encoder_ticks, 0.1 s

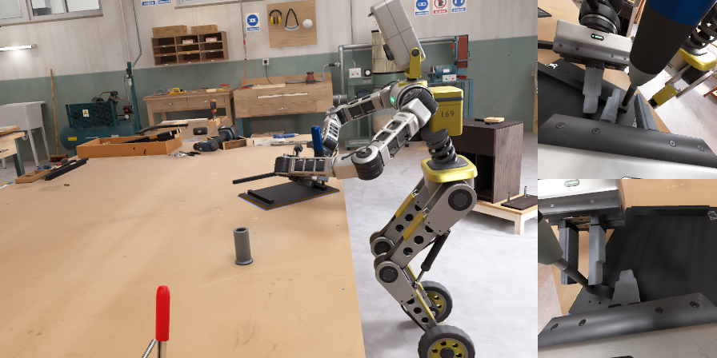R joints 72 19 -101 101 -148 30 47, 435 131 23, 36 73 -58, 90 -44 1, 0. L joints 50 42 -55 74 -55 101 -94, 388 159 54, -56 -71 -43, -80 60 7, 26. Torso joints 312. Base. Camera 317 1846 521, 15 -95 -26, -99 -13 -8
2869,2259,896,3193,363,2393,2585,0,2620,2523,1419,2893,1417,3202,976,26,312,0,0,2048

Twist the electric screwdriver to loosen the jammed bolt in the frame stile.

2866,2248,877,3173,379,2398,2580,0,2621,2521,1419,2887,1417,3205,975,26,311,0,0,2048
